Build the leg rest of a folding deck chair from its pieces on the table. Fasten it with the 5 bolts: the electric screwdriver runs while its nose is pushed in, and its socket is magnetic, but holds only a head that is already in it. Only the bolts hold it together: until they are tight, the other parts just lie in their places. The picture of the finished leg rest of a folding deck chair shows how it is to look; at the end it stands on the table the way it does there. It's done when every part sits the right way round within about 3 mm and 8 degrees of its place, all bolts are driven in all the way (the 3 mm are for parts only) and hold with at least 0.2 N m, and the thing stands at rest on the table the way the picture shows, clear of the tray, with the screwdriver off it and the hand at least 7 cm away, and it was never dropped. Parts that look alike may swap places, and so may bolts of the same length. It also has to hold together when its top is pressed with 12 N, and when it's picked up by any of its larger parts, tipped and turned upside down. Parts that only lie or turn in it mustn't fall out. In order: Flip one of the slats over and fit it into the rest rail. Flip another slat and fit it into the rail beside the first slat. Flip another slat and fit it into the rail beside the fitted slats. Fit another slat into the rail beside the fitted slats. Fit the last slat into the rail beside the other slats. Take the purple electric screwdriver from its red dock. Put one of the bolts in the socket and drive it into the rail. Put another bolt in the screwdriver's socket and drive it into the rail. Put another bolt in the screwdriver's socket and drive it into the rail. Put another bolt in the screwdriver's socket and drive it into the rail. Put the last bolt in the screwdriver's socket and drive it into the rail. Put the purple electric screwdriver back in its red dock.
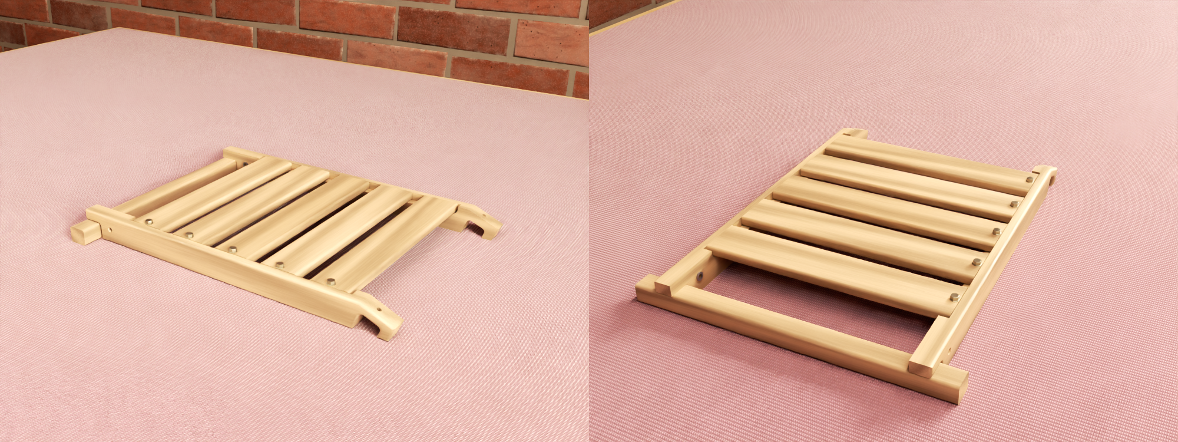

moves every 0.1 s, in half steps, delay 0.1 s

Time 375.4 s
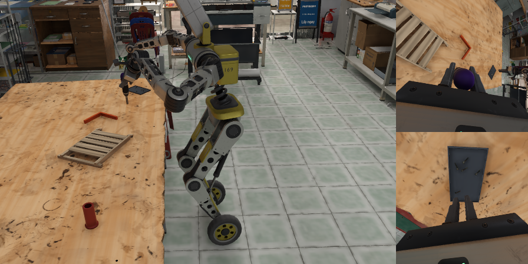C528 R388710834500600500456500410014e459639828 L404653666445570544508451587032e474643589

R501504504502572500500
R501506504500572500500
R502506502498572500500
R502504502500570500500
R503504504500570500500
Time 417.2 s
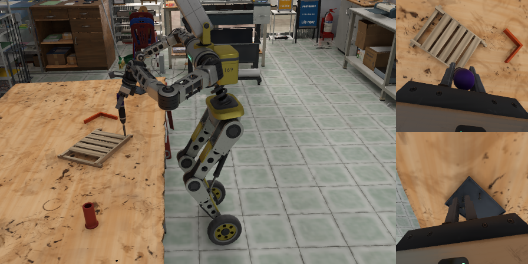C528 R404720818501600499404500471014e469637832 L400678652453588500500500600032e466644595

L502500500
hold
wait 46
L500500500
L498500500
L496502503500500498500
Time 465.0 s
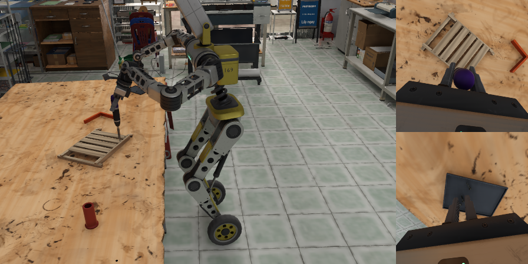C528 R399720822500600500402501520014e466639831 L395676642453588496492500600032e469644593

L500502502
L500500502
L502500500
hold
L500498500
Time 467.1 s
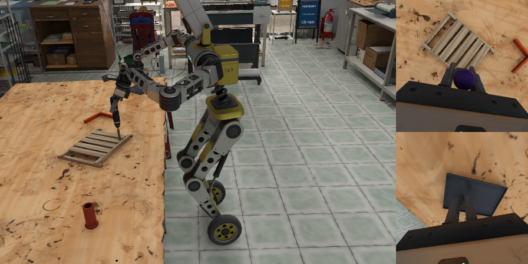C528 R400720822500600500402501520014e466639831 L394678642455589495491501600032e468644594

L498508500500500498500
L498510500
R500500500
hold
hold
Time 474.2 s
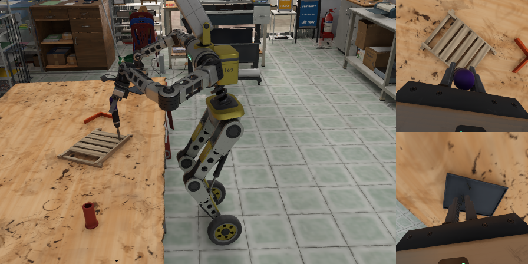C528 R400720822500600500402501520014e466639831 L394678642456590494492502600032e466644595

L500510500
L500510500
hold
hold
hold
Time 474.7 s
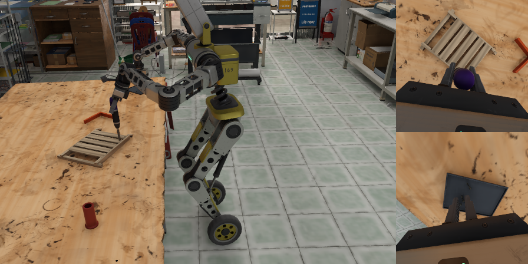C528 R400720822500600500402500520014e466639831 L394679642456589494491502600032e466645595

hold
hold
hold
hold
hold
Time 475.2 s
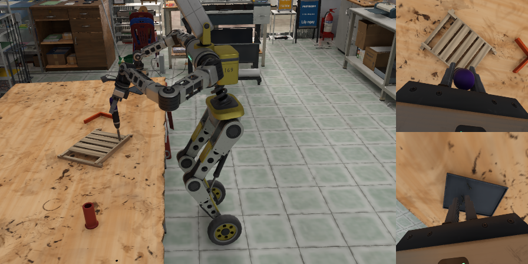C528 R400720822500600500402501520014e466639831 L394679642456589494491502600032e466645595

hold
hold
hold
hold
L500504500
L500500502
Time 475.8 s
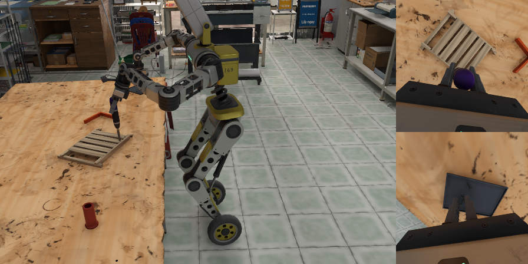C528 R400720822500600500402500520014e466639831 L394679642456589494491502600032e466645594

L500498502
L500498502
hold
hold
hold
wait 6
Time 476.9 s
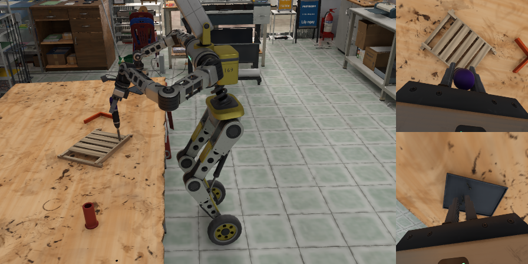C528 R400720822500600500402501520014e466639831 L394678642456589494491502600032e466645595

hold
hold
hold
hold
hold
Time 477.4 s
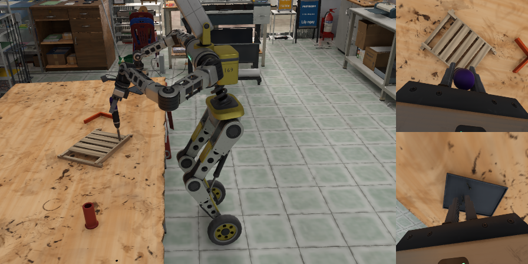C528 R400720822500600500402501520014e466639831 L394678643456589494492502600032e466645595

hold
hold
hold
hold
hold
hold
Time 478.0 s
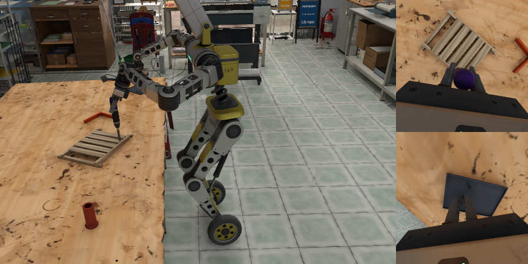C528 R400720822500600500402501520014e466639831 L394678643456589494492502600032e466645595

hold
hold
hold
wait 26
L500500500
L498508500
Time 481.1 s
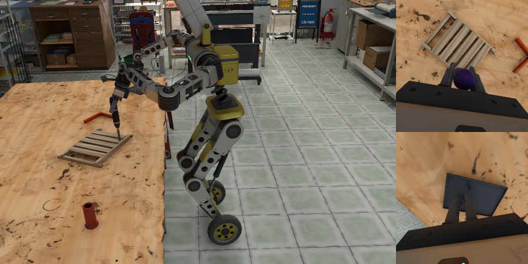C528 R400720822500600500402501520014e466639831 L394678643456589494492502600032e466645595

L498514502
L498518502
hold
hold
L496512501
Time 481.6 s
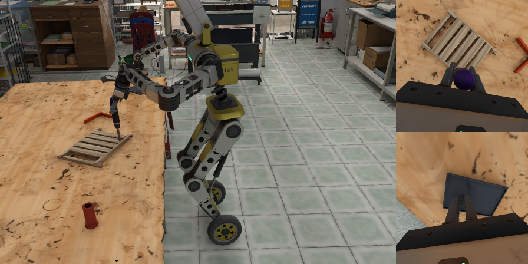C528 R400720822500600500402500520014e466639831 L394679643456590494491503600032e466645595

hold
hold
L498510502
hold
Le503528504
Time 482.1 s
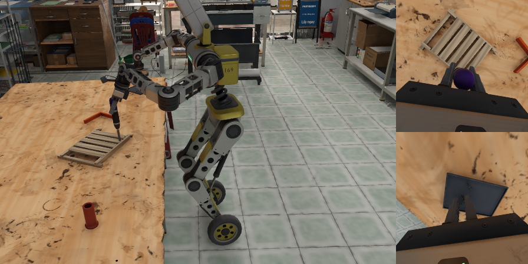C528 R400720822500600500402500520014e466639831 L393680643456590494491503600032e466645595

L498512502
hold
hold
hold
hold
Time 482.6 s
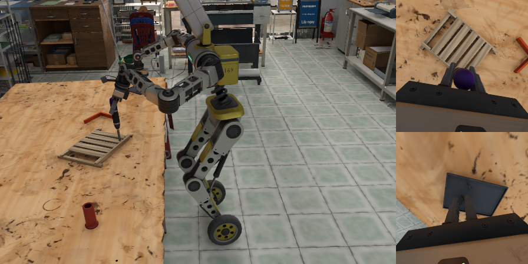C528 R400720822500600500402500520014e466639831 L393680643456590493492503600032e466648596

L498512500
hold
hold
hold
hold
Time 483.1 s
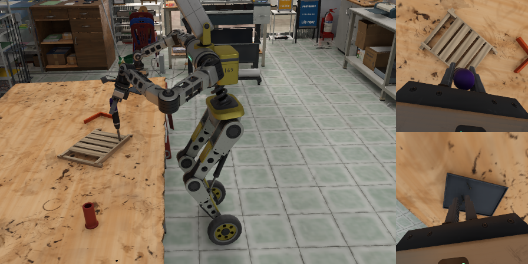C528 R400720822500600500402500520014e466639831 L393680643456590494492503600032e466648596

hold
hold
hold
L498512500
hold
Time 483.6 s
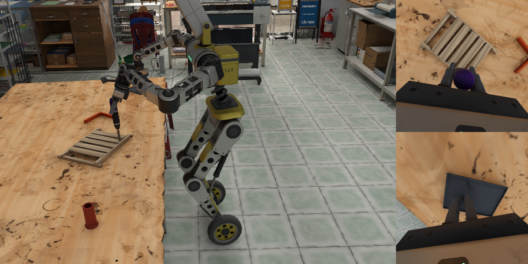C528 R400720822500600500402500520014e466639831 L393680643456590494492503600032e466648596

hold
hold
L498512502
hold
hold
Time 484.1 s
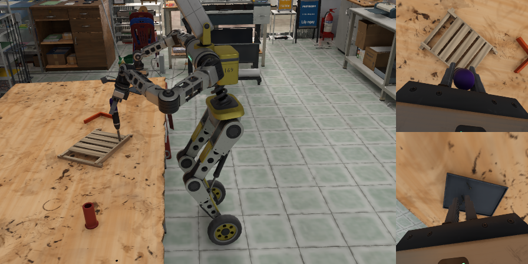C528 R400720822500600500402500520014e466639831 L393680643456590494491503600032e466648596

hold
L498512500
hold
R500502500
R498506500
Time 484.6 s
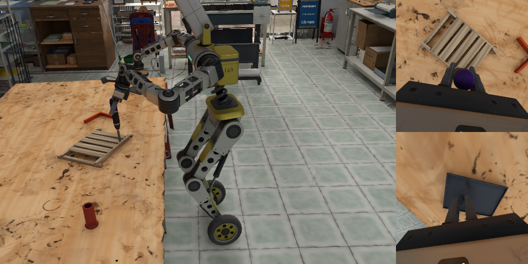C528 R400720822500600500402500520014e466639831 L393680643456590494492503600032e466648596

R498510500500498500500 L498512502
R498518500500496500500
R498520500500494500500
R500518500
R500514500
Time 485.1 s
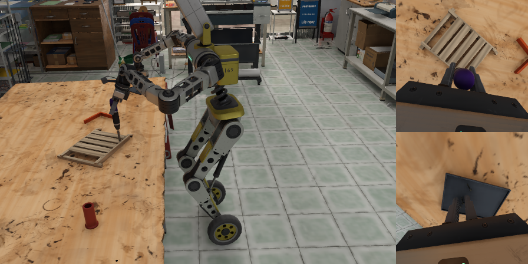C528 R399723822500600500401500517014e465640831 L393681643456590493491503600032e466648596

R500510500 L498512500
R498506500
hold
hold
R500502500500500500494
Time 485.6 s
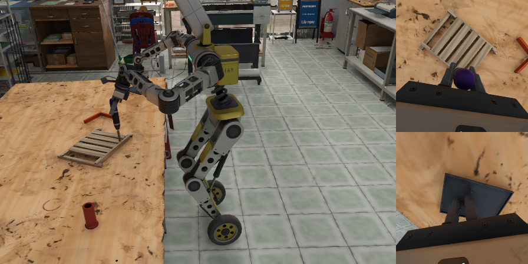C528 R400725822500600499401500516014e465641830 L393681643456590494492503600032e466648596

hold
R500502500500500500497
hold
hold
hold
R498502500500500500497
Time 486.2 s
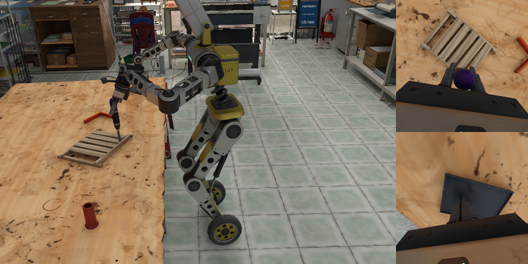C528 R400725822500600499401500516002e465640830 L393681643456590494492503600032e466648596

hold
hold
R498502500500500500504
hold
hold
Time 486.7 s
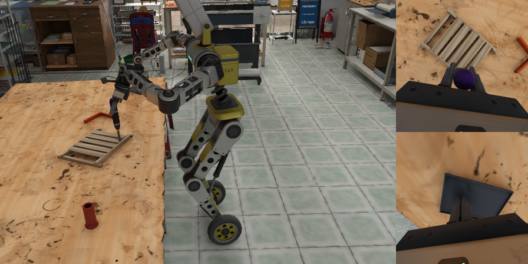C528 R399725822500600500401500516002e465641830 L393681643456590494492503600032e466648596

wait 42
R500502500
R500496500 L498510502
R502490500 L498506500
R499480496500496500500 L501502496506500503500
R498472488498490498500 L504500487511500507500
R499466476494480499500 L509500477519500510500
R501466464492470499500 L512502468524500511500
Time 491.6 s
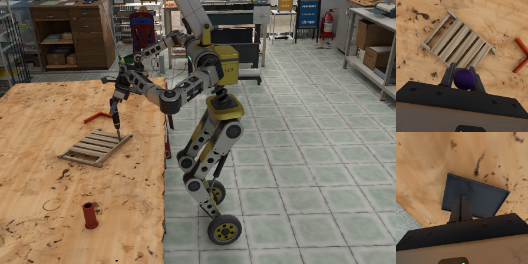C528 R400721821500600499401500513002e466639831 L394680641455589497492499600032e468649594

R501472445488458502500 L516504466528500514500
R501478431486446502500 L517506463528500514500
R502482423484438502500 L517508463530500514500
R501482419482434504500 L515510464530498514500
R501486415479432507500 L516512468528500512500
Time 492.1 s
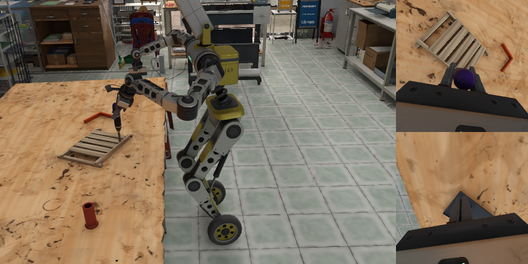C528 R400714806502599488404499471002e466639831 L398680632445582518493474596032e488651584

R501490415479432509500 L514510470524500511500
R501490415479432511500 L509508477519498510500
R503488415480434515500 L506506483513500506500
R503488413478434517500 L503500492
R501488415478434519500 L501494496
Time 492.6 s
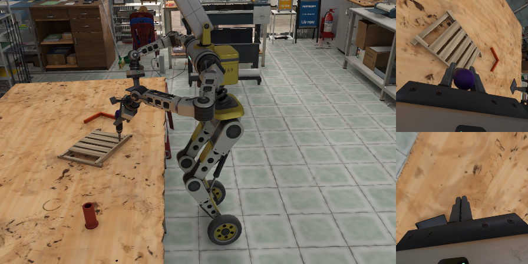C528 R401710780505596471446478418002e460642828 L402683624438571534497454589032e503650579

R503488415478436519500e474506485 L500486500500498500500
R503486415477436521500 L500478502
R503484415477436525500 L501468508
R503486417477438527500 L500460516500502500500
R503484415476440529500 L502452530502504500500
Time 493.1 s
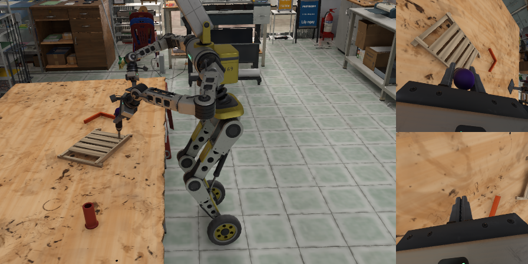C528 R401706757509589456508456411002e453645824 L402678625438571533496454589032e501647579

R501484415474440532500 L504448546502504500500
R501484417474442534500 L506450562502506500500
R503482417474444534500e469514476 L506452578502508500500
R503482415474444536500 L506452590504508499500e443502514
R501482415475446540500 L506454594504508501500
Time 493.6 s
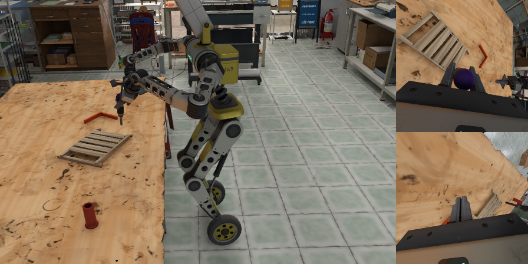C528 R402702736511581443560449439002e446649819 L403666638440571537500454589032e494648581

R503482417473448540500 L508456590504508501500
R505484415473448542500 L509460582504508499500
R505486415474450544500 L507468568502508500500
R503488417474454544500 L505474554502506500500
R504488425477462539500 L503482538502504500500
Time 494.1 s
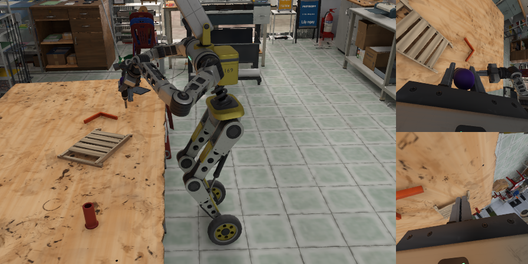C528 R403697713513570430595471489002e438656809 L404656661443570543506452587032e478647587

R505486431480468533500 L501488522
R506490437485476524500 L501494510502502502500
R507496445490484517500
R506498457495492509500
R506500469
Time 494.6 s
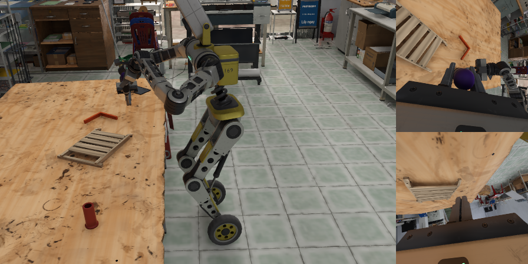C528 R404695695515562423598498518002e433662799 L405653667443569545508450586032e474646589

R503500479
R504500485500500502500
hold
hold
hold
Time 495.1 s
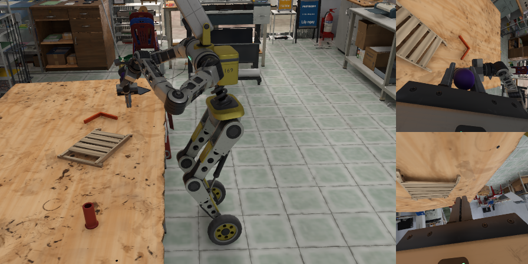C528 R405695689515562423598500519002e431663795 L405653667443569545508450586032e474646589

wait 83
R498498498
R496492499
R496486497
R496484497
R497486496
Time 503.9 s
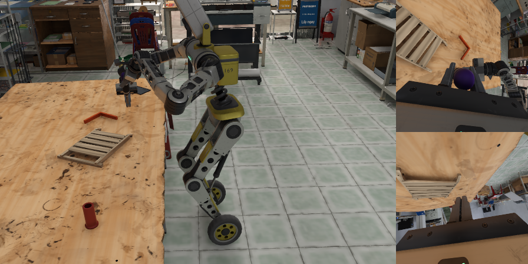C528 R404693689515562423598500519002e430662794 L405653667443569545508451586032e474646589

R499488496
R501490494
R503490494e496490497
R503486492
R501484492
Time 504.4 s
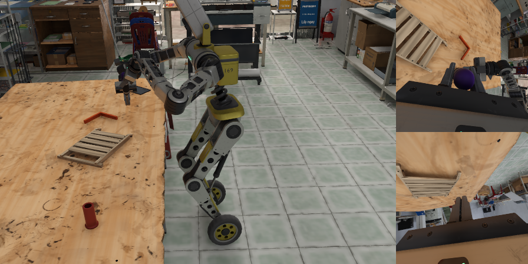C528 R404691688515563424598500519002e429661794 L405652666443569545508451587032e474646589

R501486492
R501488492 L501504504500500498500
hold
R501492496
R500494498
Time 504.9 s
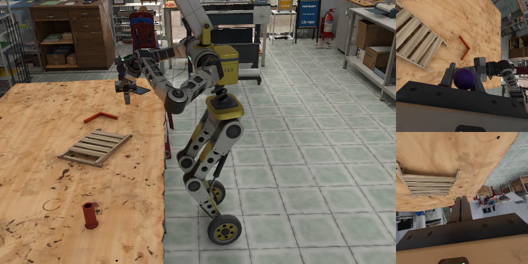C528 R404689687515563424598500519002e428660793 L405652666443570544508451587032e474645589

R500498500
R500500502 L501506504
R500500502
hold
hold
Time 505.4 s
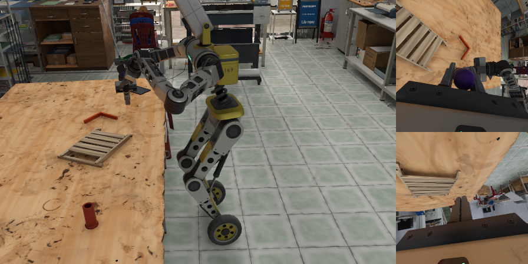C528 R404690688515563424598500519001e429660794 L405652666444569545508451587032e474646589

hold
hold
hold
R500498498
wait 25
R500498500498500500515
hold
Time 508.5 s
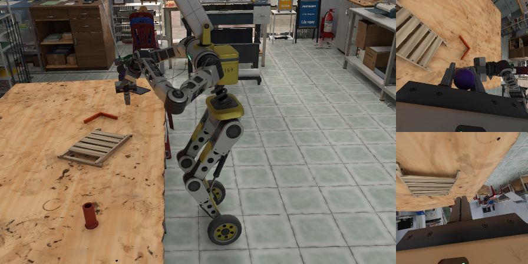C528 R404690688515562423598500520001e429660794 L405653666444569545508451587032e474646589

hold
R500502500
R500502502
R499500506
R498498514502500498500
R498496529503502496500
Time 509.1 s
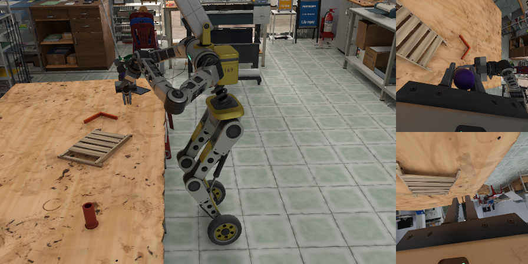C528 R404690688515562423598501520016e429660794 L405653667444570545508451587032e474646590

R498496543505506493503 L500498498
R496498559509514489500 L497500490498498500500
R496502575514520482495 L493504479494496497500
R498510589519526475500 L487510463485494496500
R499516599524530471500 L481514448479492493500
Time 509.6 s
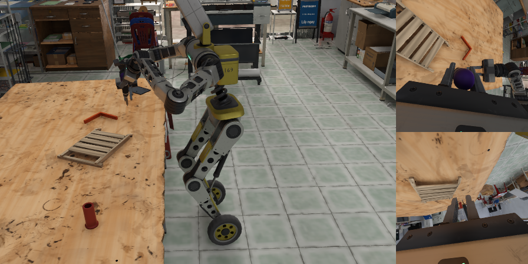C528 R403689701514566426599490510014e433657803 L404654664444571542506453588032e474645589

R502520605528536468500 L473520433475488491500
R504522606528540468500 L467524420470486490500
R504524606528542470500 L466528414466484488500
R506526608528544470500 L469530415464484489500
R504524608527546472500 L472534425468486490500
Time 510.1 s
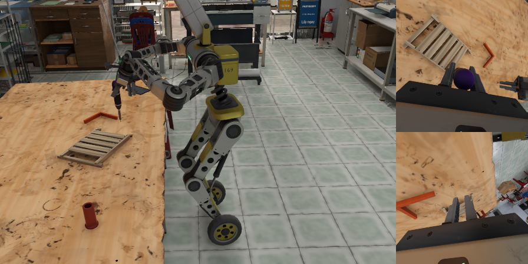C528 R403694729511579439589465471014e444650817 L396660646448584516493477597032e472642590

R502522609527546474500 L476534439475490493500
R502520607527546476500 L482534456483492496500
R502522607527548478500 L490530469488494498500
R502522609526550480500 L496526484
R503522611524550483500 L499520496498498498500
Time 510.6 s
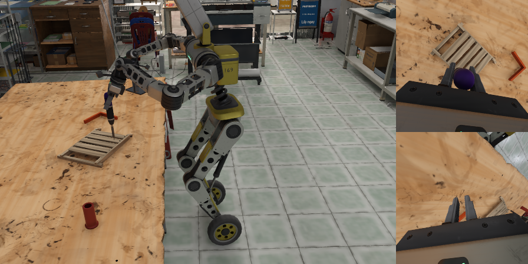C528 R404701761507591458552461424014e459642828 L390670630453588492483500599032e470643591

R503522611524550483500 L500516500
R503520611524552485500 L500508502e502496498
R501518611525554489500
R502516609525554491500 L502498500
R502518609523554493500
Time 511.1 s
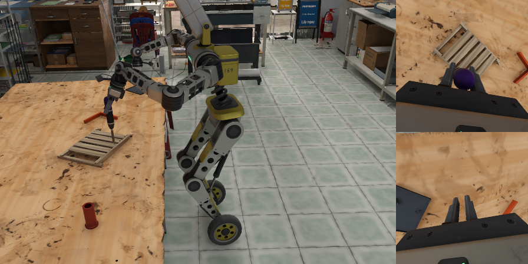C528 R405706788504597475509474404014e467638831 L390673630453588492482500598032e470643591

R502520609524552495500 L500498500
R501522603522550497500
R502524593520548499500
R504528576516540500500
R504530560512530500500
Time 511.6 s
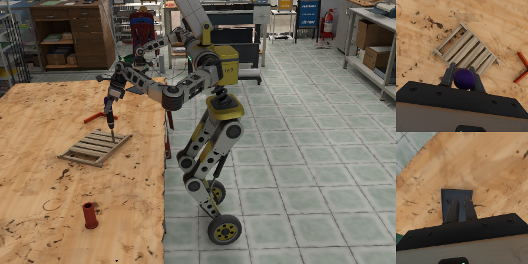C528 R405712816501600493461494408014e473635833 L390673630453588492482500598032e470643591

R501528538508518501500
R499524520506510499500
R497520508
R498514502500502500500
R500508500
